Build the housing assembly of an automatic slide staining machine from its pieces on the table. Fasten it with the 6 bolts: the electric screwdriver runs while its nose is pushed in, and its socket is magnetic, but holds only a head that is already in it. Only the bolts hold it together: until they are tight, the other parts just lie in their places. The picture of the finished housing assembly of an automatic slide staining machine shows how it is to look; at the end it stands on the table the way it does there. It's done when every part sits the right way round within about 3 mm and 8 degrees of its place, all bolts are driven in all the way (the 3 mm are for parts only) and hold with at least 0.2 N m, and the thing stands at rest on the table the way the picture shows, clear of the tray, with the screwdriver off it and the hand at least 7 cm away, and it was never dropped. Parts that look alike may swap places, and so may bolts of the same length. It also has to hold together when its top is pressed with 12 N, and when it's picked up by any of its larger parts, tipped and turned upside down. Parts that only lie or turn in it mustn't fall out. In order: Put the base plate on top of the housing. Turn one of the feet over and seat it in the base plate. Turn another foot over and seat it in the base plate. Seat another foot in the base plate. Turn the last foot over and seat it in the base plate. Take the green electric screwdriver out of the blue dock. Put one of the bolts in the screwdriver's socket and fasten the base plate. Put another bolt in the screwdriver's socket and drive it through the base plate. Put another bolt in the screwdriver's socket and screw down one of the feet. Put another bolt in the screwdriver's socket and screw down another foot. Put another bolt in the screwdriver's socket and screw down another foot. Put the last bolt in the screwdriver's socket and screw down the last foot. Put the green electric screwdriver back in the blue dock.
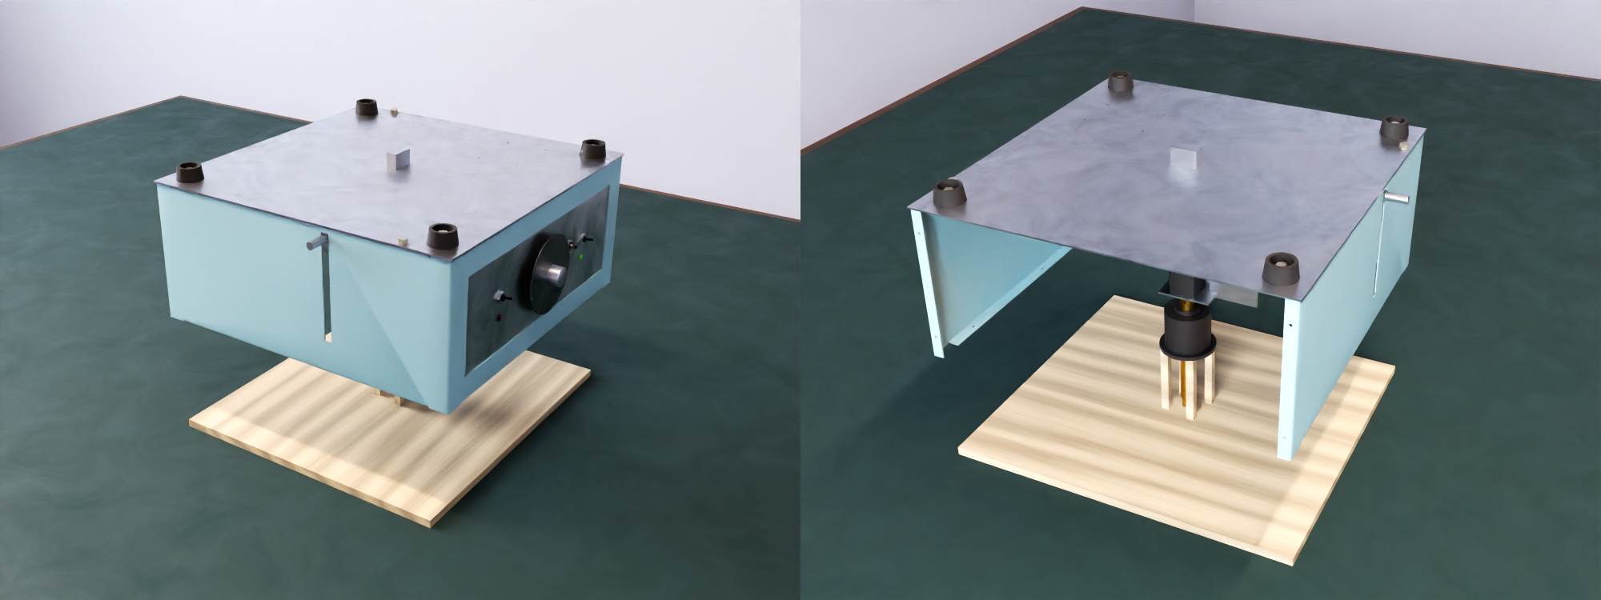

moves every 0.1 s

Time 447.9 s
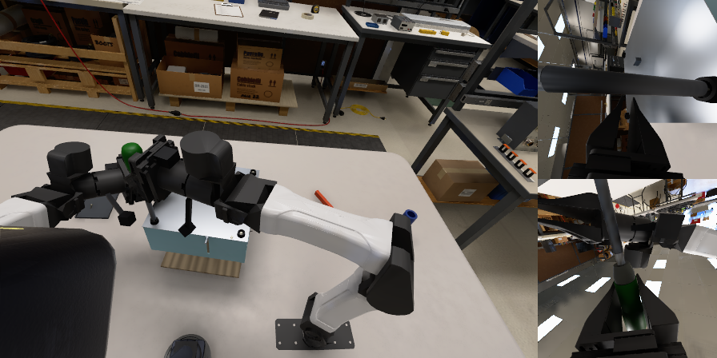C545 R443594344408506538462506408029 L455626365576524560474596494014

hold
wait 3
R498487501
R497487502502500505500
R497488501501500505500
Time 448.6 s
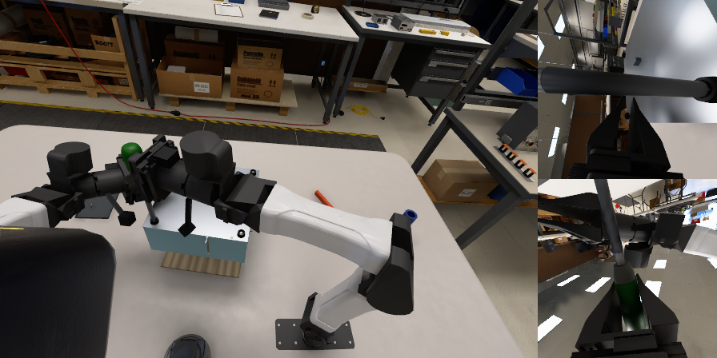C545 R442594344408506538462506408029 L455626365576524560474596494014

R497489500501500504500
hold
R498490501
R498491501
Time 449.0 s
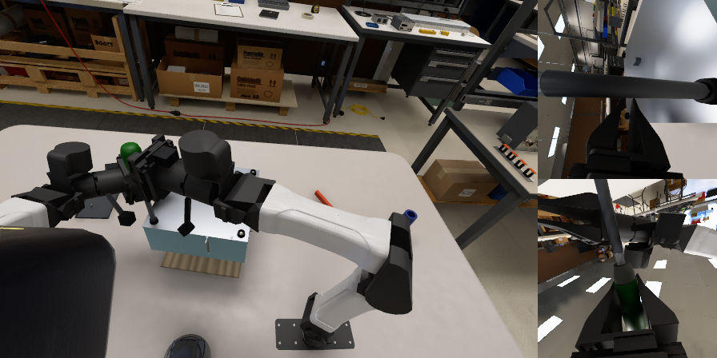C545 R442594344408506538462505408029 L455626365576524560474596494014

R498491500
R498491500
hold
R498491500501500505500
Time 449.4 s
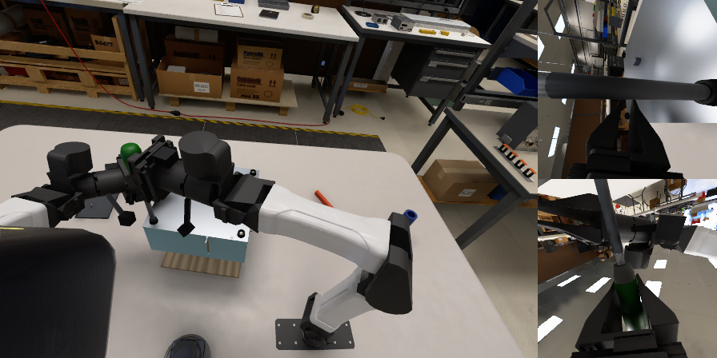C545 R442594344408506538462505408029 L455626365576524560474596494014

R498491500500500505500
R498492500
R499492500502500503500
R499492501503500502500
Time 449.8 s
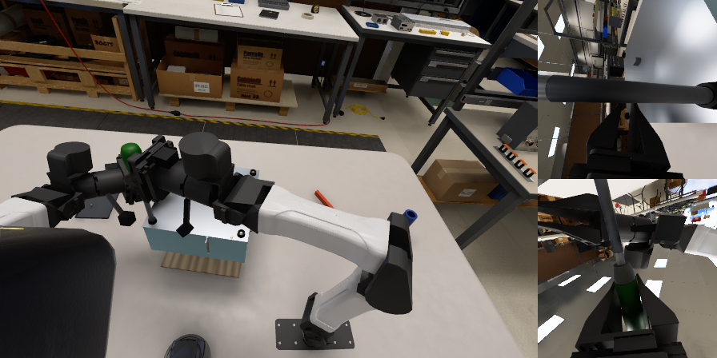C545 R442595344408505538462505408029 L455626365576524560474596494014

R499492501504499502500
hold
R499493500501500503500
R498494500500501504500
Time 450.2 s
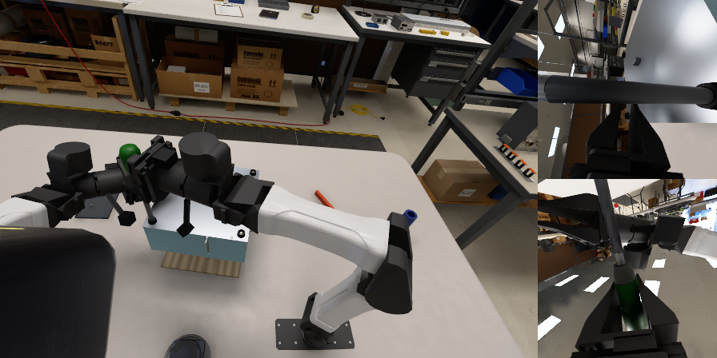C545 R442595344407505538463506407029 L455626365576524560474596494014

R498494500499501504500
R499494500500500503500
R499494500502500502500
R499494500
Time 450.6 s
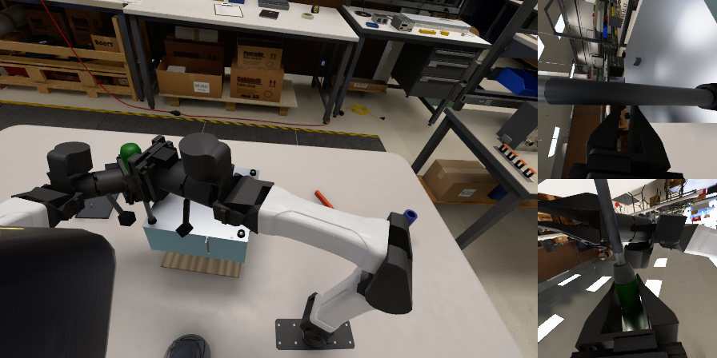C545 R442595344408505538462505408029 L455626365576524560474596494014

R499493501502500503500
hold
hold
hold
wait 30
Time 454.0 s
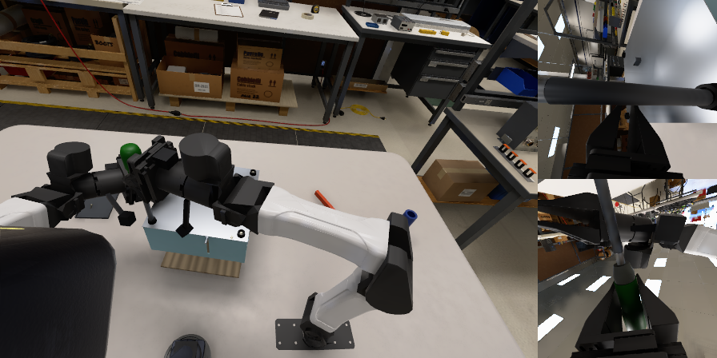C545 R442595344408504538462505408029 L455626365576524560474596494014

hold
hold
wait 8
R499495500501500502500
R499503500500500499500 L496499500502500503500
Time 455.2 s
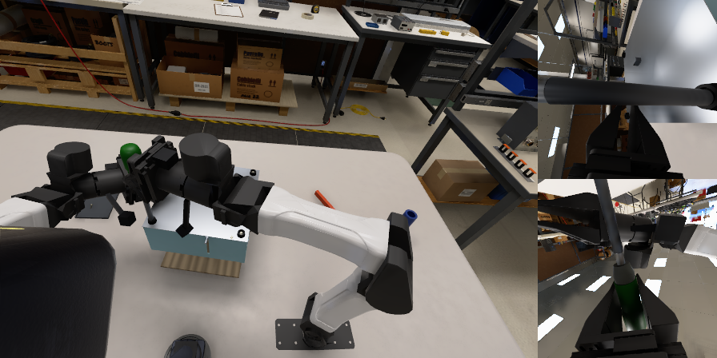C545 R442595344408504538462505408029 L455626365576524560474596494014

R499513500498500494500 L490497500503500506500
R501524499496500490500 L480495501505500510500
R504536498495500486500 L471494501506499514500
R507545497494500483500 L464494501506499517500
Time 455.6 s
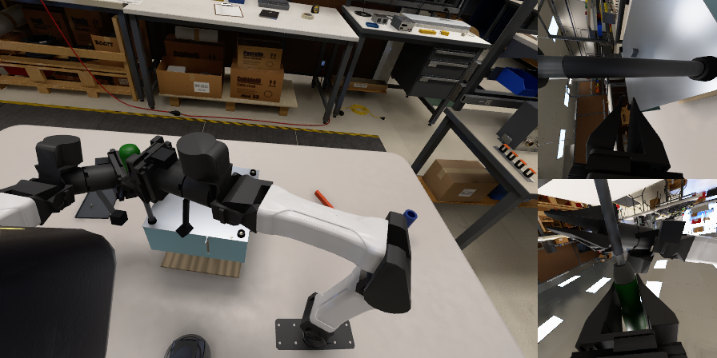C545 R441596344408507538462505408029 L448624365573530562463593499014

R510553497492500480500 L460495501505498519500
R511553497491500480500 L458498502503499521500
R511552495 L458501503500499521500
L459505506498499521500
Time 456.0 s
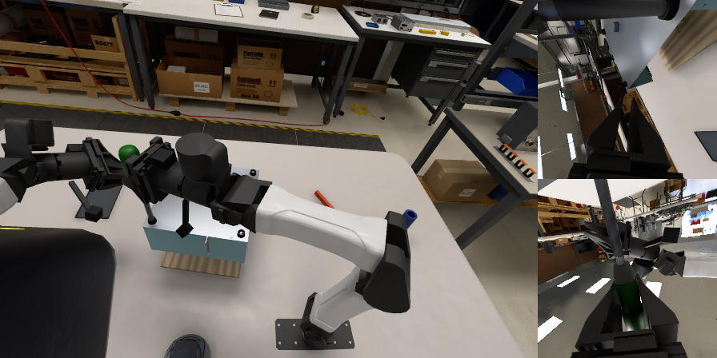C545 R441597344408509538462506408029 L433623366562546564440580500014

L458508508495499521500
L459513511493500521500
R511551495 L459518513491500520500
L460523515489501519500
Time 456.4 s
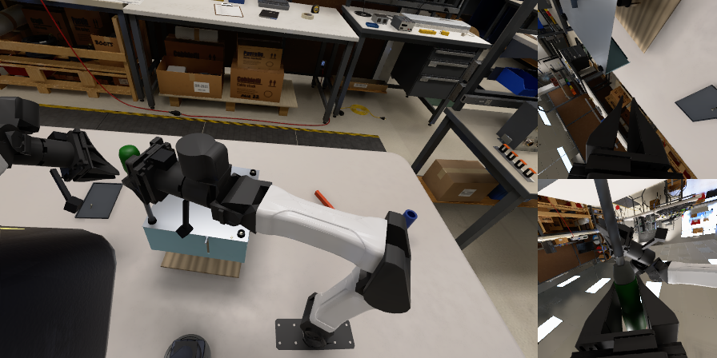C545 R441597344408508538462506408029 L418628369547566559421562494014

L462526516488501518500
L463529517487502518500
L464531516486502517500
L465534517485503517500
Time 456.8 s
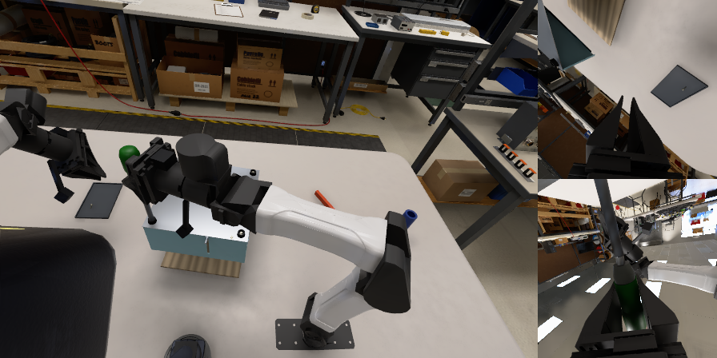C545 R441598344408508538462506408029 L405636374533581548411544487014

L466536517485504516500
R511551495 L467539516485505515500
L468541515485505515500
L470544514484505514500
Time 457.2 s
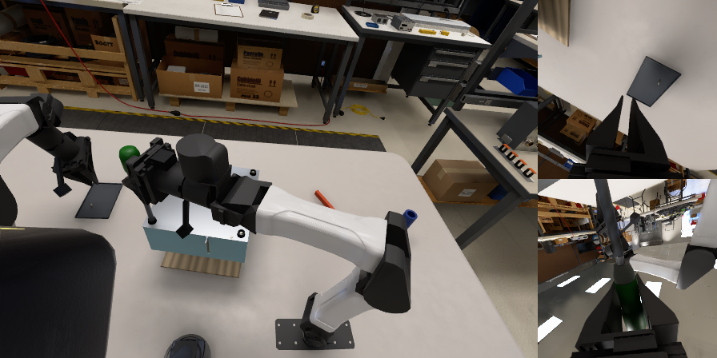C545 R441598344408508538462506408029 L393650379518594528404523486014

R511551494 L470545512484505514500
L473546510484506513500
R512551495 L476544508486506512500
L482536505489505509500
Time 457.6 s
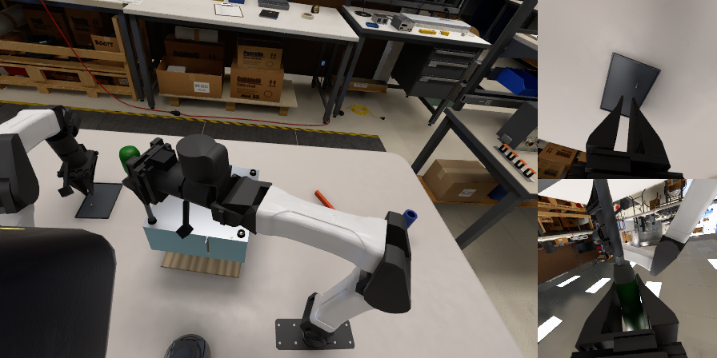C545 R441598344408508538462506408029 L381669384501600505400502491014

R511551495 L488525503492503507500
L493513501
hold
L500502501
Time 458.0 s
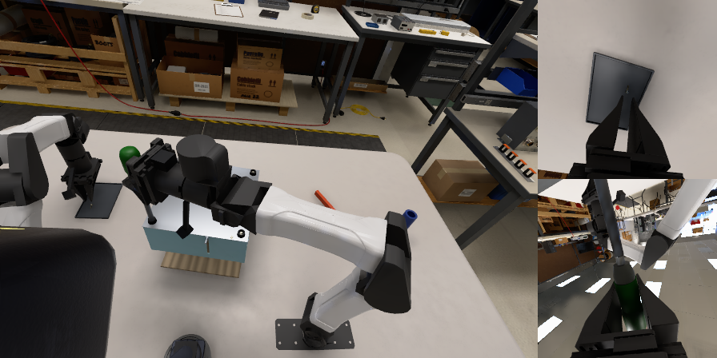C545 R441598344408508538462506407029 L378675384496600498400496493014

hold
R511551495
hold
hold
